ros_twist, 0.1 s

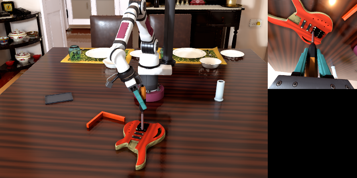R 400 -22 915, -8 42 -90, -98 -18 0, 27. Camera 1430 4 1467, -90 -6 -42, -6 100 -1

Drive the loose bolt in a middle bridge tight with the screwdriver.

twist: {linear: {x: 0.000, y: 0.000, z: 0.000}, angular: {x: -0.03, y: 0.00, z: 0.00}}
gripper: {position: 0.017}
